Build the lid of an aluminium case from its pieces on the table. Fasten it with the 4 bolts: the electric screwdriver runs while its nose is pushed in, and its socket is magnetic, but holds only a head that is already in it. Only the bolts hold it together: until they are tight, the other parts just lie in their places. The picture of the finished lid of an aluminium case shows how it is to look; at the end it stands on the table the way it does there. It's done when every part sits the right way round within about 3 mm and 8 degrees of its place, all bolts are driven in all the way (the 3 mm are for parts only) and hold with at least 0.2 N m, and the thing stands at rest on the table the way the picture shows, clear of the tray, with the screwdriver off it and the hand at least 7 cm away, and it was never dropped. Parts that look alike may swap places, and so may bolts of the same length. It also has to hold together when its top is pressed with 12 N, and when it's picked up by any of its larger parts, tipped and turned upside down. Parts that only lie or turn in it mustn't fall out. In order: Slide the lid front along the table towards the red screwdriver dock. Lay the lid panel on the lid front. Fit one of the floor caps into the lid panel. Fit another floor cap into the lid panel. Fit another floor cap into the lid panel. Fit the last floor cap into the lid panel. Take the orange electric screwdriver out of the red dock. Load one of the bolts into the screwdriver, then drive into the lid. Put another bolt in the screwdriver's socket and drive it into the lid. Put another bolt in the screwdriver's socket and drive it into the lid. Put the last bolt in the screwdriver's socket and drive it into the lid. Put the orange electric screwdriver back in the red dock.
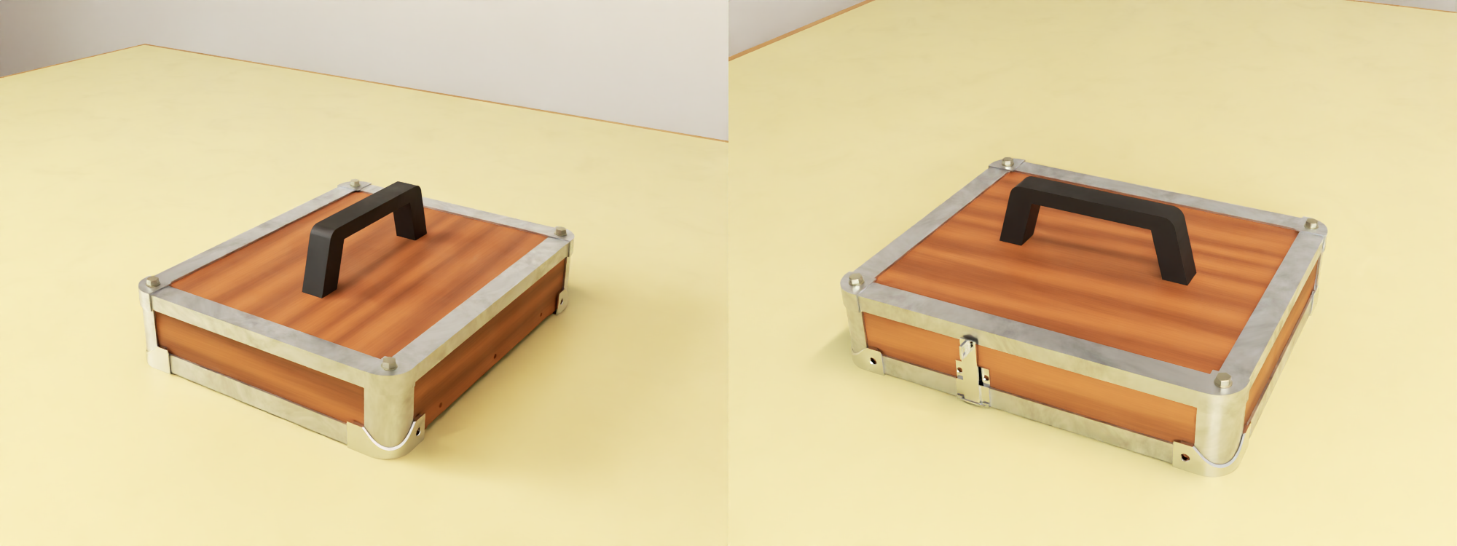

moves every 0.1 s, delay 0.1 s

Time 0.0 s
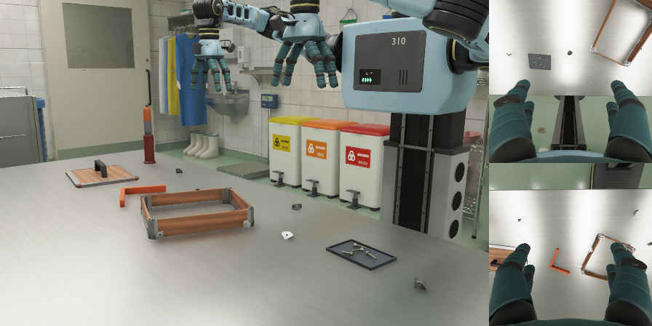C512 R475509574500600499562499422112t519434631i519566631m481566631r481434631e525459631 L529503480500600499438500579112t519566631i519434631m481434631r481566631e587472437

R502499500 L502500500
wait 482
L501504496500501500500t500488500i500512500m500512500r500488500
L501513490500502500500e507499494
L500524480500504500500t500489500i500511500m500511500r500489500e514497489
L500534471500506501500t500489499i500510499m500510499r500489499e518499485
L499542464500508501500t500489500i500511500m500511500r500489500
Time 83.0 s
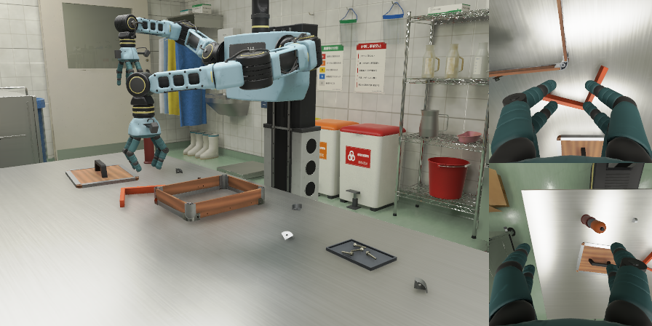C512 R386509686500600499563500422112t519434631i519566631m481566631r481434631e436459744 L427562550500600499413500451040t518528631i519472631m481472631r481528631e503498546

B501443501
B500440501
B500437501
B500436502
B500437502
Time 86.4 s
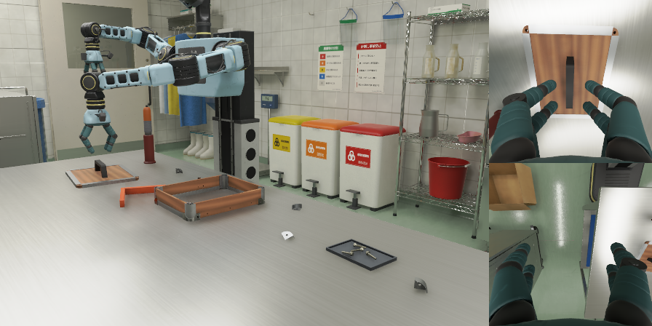C512 R334509748500600499564499423112t519434631i519566631m481566631r481434631e383459806 L375562615500600499413500450040t518528631i519472631m481472631r481528631e451498610

L499499506
hold
hold
hold
L501500500
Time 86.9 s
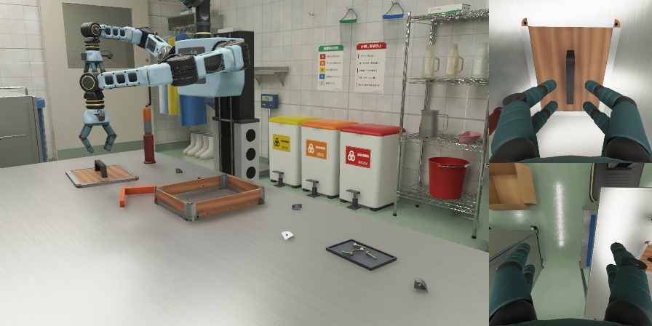C512 R334509748500600499564499423112t519434631i519566631m481566631r481434631e383459806 L375562617500600499413500451040t518528631i519472631m481472631r481528631e450498611

hold
hold
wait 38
L501505500
L501515501
L501523501
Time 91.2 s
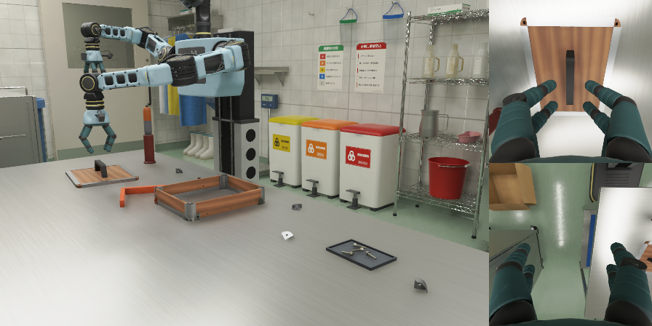C512 R334509748500600499564499423112t519434631i519566631m481566631r481434631e383459806 L374564617501600499413500451040t518528631i519472631m481472631r481528631e450499611

L501524501
L502522501
L502520501
L502518501
L502516500
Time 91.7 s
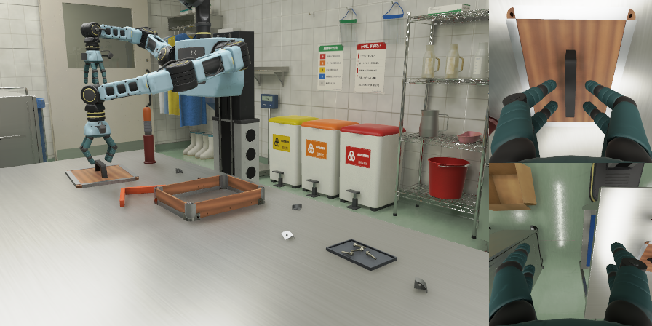C512 R334509748500600499564499423112t519434631i519566631m481566631r481434631e383459806 L375574617501600499413500451040t518528631i519472631m481472631r481528631e449503613

L502515498
L502514498
L502512499
hold
hold
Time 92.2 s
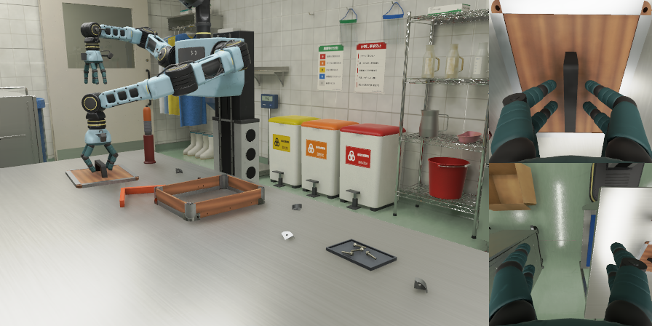C512 R334509748500600499564499423112t519434631i519566631m481566631r481434631e383459806 L375580617501600499413500451040t518528631i519472631m481472631r481528631e449506615

hold
Lt500495500i500505500m500505500r500496500
hold
Lt500495500i500505500m500505500r500496500
Lt500495500i500505500m500505500r500496500
Lt500495500i500505500m500505500r500496500
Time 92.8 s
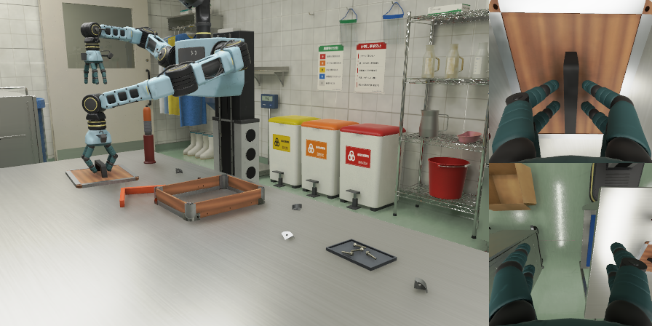C512 R334509748500600499564499423112t519434631i519566631m481566631r481434631e383459806 L375580617500600499413500451030t518523631i519477631m481477631r481524631e449506615

Lt500495500i500505500m500505500r500496500
Lt500495500i500505500m500505500r500496500
Lt500495500i500505500m500505500r500496500
Lt500495500i500505500m500505500r500496500
Lt500495500i500505500m500505500r500496501
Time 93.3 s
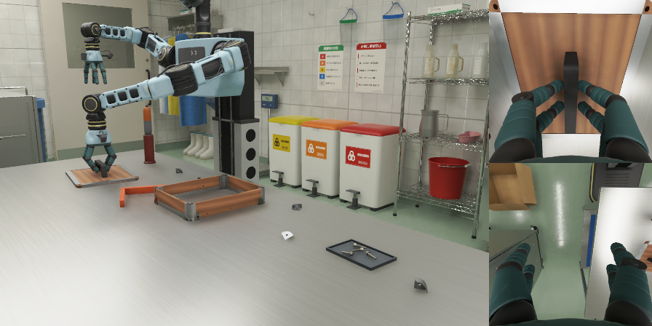C512 R334509748500600499564499423112t519434631i519566631m481566631r481434631e383459806 L375580617500600499413500451015t518515631i519484631m481484631r481518631e449506615

Lt500495500i500505500m500505500r500496501
Lt500495500i500505500m500505500r500496500
Lt500495500i500505500m500505500r500495500
Lt500495500i500505500m500505500r500494500
Lt500496500i500505500m500505500r500495500
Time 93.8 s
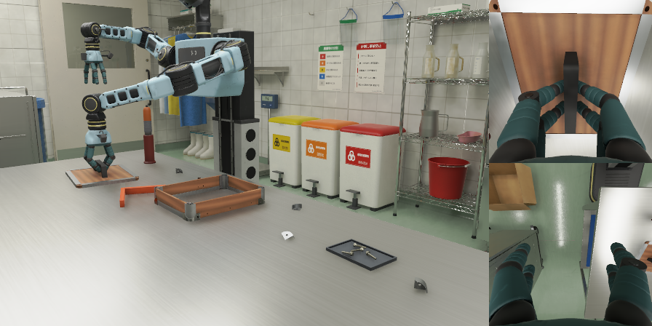C512 R334509748500600499564499423112t519434631i519566631m481566631r481434631e383459806 L375580617500600499413500451000t518508631i519491631m481491631r481512631e449506615

Lt501500500i500504500m500504500r500495500
Lm500501500r500495500
Lt500495498i500505497m500505497r500495498
Lt500491496i500510495m500510495r500491495
Lt500489495i500513493m500514493r500488493
hold
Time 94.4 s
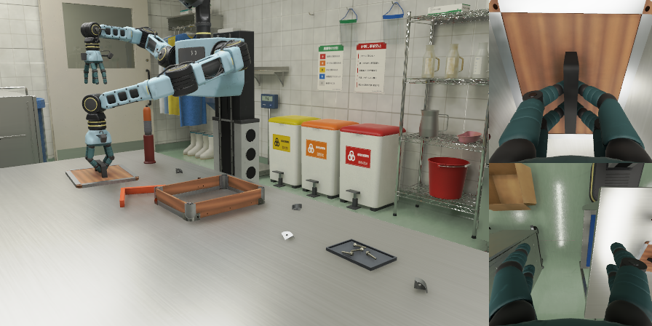C512 R334509748500600499564499423112t519434631i519566631m481566631r481434631e383459806 L375580617501600499413500451000t519506631i519494631m481495631r481506630e449506615

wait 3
L501497500
L501495500
L501493500
L501491501
L501487501
L501483500
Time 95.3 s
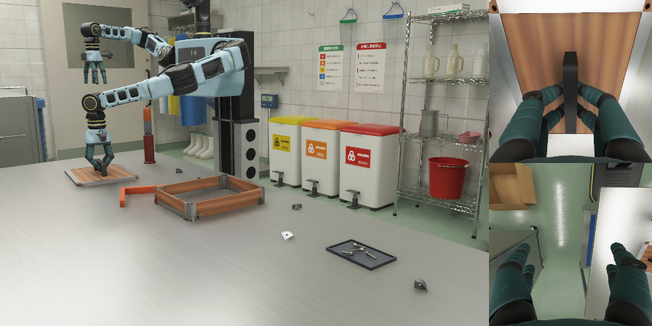C512 R333509748500600499564499423112t519434631i519566631m481566631r481434631e383459806 L375578617501600499413500451000t519505631i519494631m481495631r481506630e449505614

L501478500
L501474500
L501472500
L501473500
L502479500
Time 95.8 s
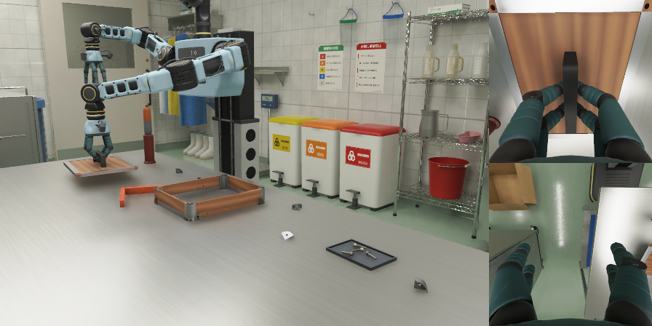C512 R334509748500600499564499423112t519434631i519566631m481566631r481434631e383459806 L374569617500600499413500451000t519505631i519494631m481495631r481506630e450500612

L502486500
hold
hold
hold
hold
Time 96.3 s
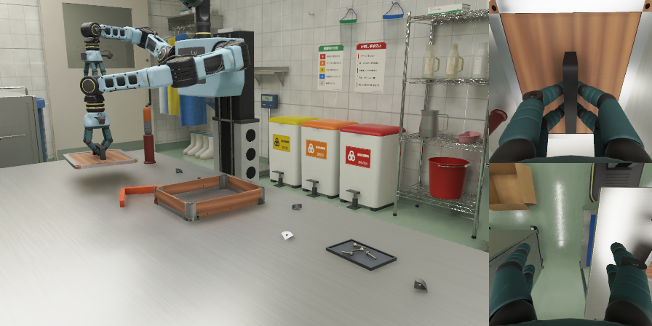C512 R333509748500600499564499423112t519434631i519566631m481566631r481434631e383459806 L374565617500600499413500451000t519505631i519494631m481495631r481506630e450499611

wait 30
L502498500
L507498496500502501500
L513497492500505501500
L521497487500508500500
L527497482500510500500
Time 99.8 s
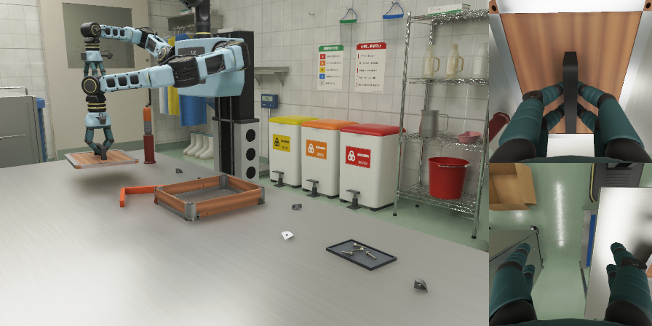C512 R333509748500600499564499423112t519434631i519566631m481566631r481434631e383459806 L378565615500600499411499455000t519505631i519494631m481495631r481507630e453499608

L531497477500513500500
L534497473500515500500
L538497470500516500500
L541497468500516499500
L541497468500516499500
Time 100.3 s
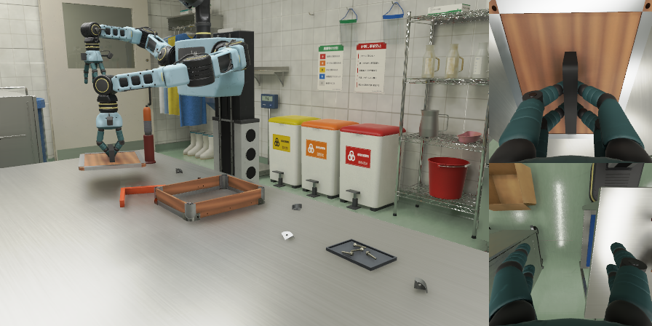C512 R334509748500600499564499423112t519434631i519566631m481566631r481434631e383459806 L392564603499600499403499475000t519505631i519494631m481495631r481507630e468498600

L540498469501517499500
L539498469501517500500
L540498469500517500500
L541497469500516500500
L543496470500516499500
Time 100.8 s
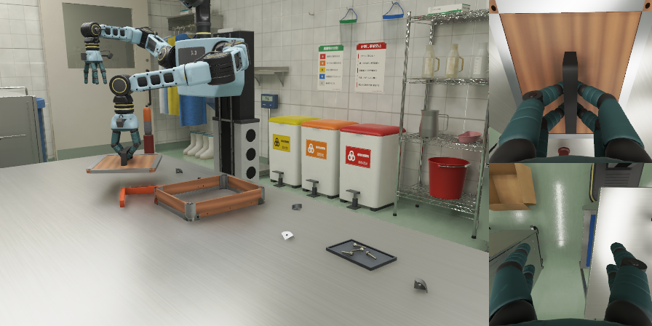C512 R334509748500600499564499423112t519434631i519566631m481566631r481434631e383459806 L408564589499600499400499500000t519505631i519494631m481495631r481507630e484496595

L542496471500517499500
L540497471500517499500
L540497471500517500500
L540497470500516500500
L541496470500516500500
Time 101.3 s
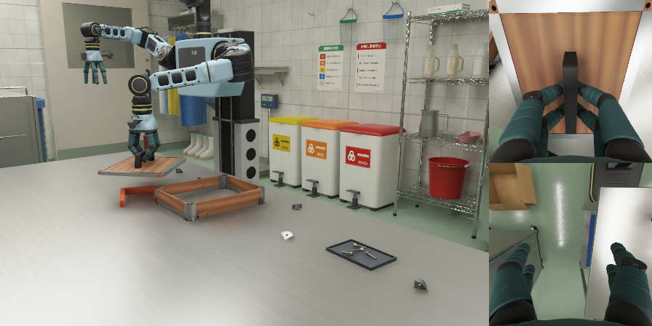C512 R334509748500600499564499423112t519434631i519566631m481566631r481434631e383459806 L424563577500600499402500522000t519505631i519494631m481495631r481507630e496495594

L541496470500517500500
L541496471499517500500
L541496471499517499500
L541497471499517499500
L541498470500516499500
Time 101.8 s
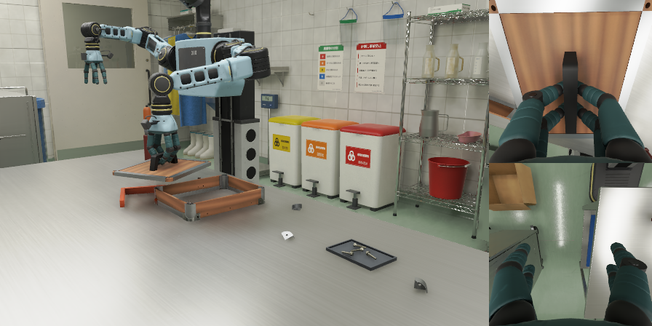C512 R334509748500600499564499423112t519434631i519566631m481566631r481434631e383459806 L442562563500600499412500548000t519505631i519494631m481495631r481507630e510492596

L541497469500516500500
L541496468500517500500
L541496469500517500500
L541497470500517499500
L540497472499516499500
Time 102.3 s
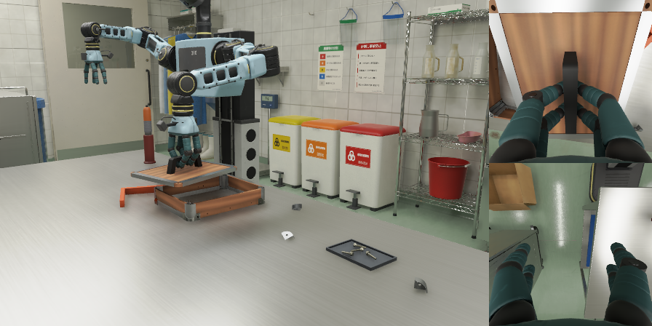C512 R334509747500600499564500423112t519434631i519566631m481566631r481434631e383459806 L458562550500600500425500566000t519505631i519494631m481495631r481507630e516491597

L537497474499515500500
L533498477499514500500
L528499480499512500500
L520505486499509499500
L512510492
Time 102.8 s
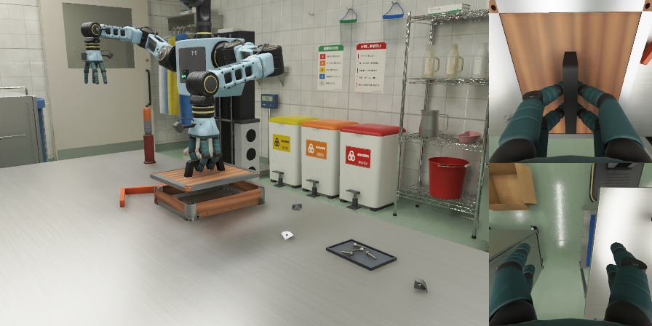C512 R334509747500600499564500423112t519434631i519566631m481566631r481434631e383459806 L473562539500600499441501581000t519505631i519494631m481495631r481507630e519491599

L505509497
L502504500500500500500
hold
hold
hold
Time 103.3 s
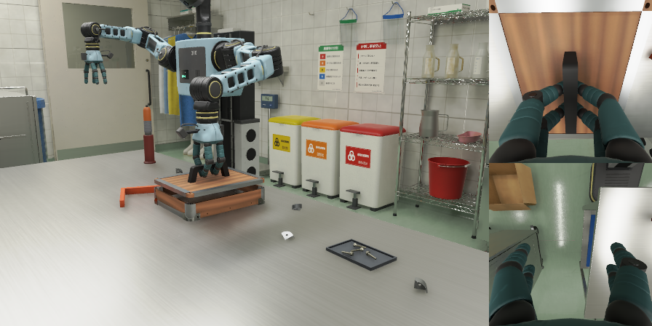C512 R334509747500600499564500423112t519434631i519566631m481566631r481434631e383459806 L474565538500600499443501582000t519505631i519494631m481495631r481507630e518492598

hold
hold
hold
hold
hold
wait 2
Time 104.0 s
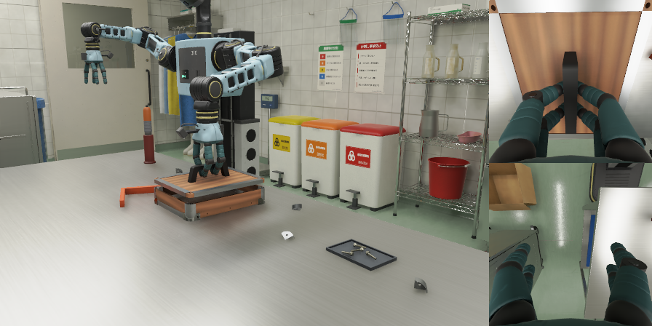C512 R334509747500600499564500423112t519434631i519566631m481566631r481434631e383459806 L474565538500600499443501582000t519505631i519494631m481495631r481507630e518492598

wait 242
L500500502
L500502503
L500504503
L500504502
L500503501500501500500
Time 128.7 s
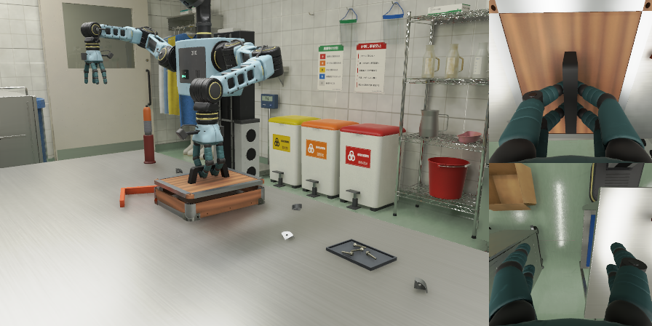C512 R334509747500600499564500423112t519434631i519566631m481566631r481434631e383459806 L474566538500600499443501582000t519505631i519494631m481495631r481507630e518492598

L500502501
hold
hold
hold
L501498501
hold
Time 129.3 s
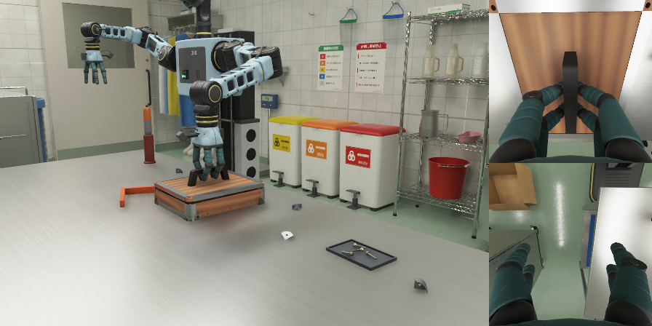C512 R334509747500600499564500423112t519434631i519566631m481566631r481434631e383459806 L474568538500600499443501582000t519505631i519494631m481495631r481507630e518493598

hold
hold
hold
hold
hold
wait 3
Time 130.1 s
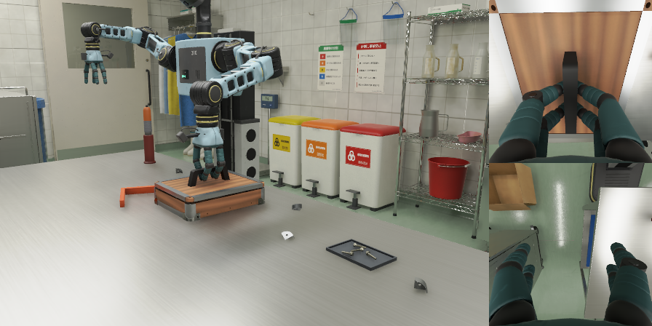C512 R334509747500600499564500423112t519434631i519566631m481566631r481434631e383459806 L474568538500600499443501582000t519505631i519494631m481495631r481507630e518493598

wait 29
R501501502 L500499502
R501504502 L500502502
R500506502e499507499 L500505501
R500506501 L501504501
hold
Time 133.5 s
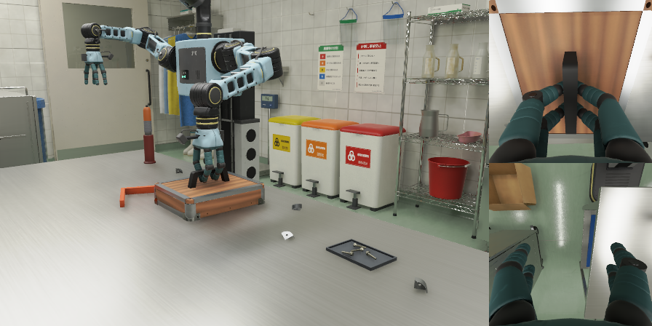C512 R334511748500600499564500423112t519434631i519566631m481566631r481434631e383461806 L474569538500600499443501582000t519504630i519495630m481497630r481505630e518494598

R501501501
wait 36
Lm500510495r500491496
L500500501t500497499i500505498m500505498r500496498
Lt500501500i500499500m500499500r500501500
Lt500502500i500498500m500498500r500502500
Lt500508500i500493500m500492500r500508500
